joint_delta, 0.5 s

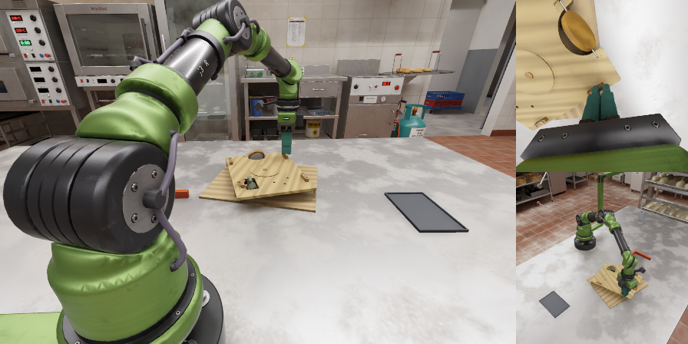R joints 15 59 -18 53 -8 83 47, 530 -231 58, 0 -1 -100, 98 -21 0, 6. Camera -174 -122 314, 90 -2 -43, -3 -100 -1

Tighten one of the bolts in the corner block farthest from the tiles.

R506501513495491500448505
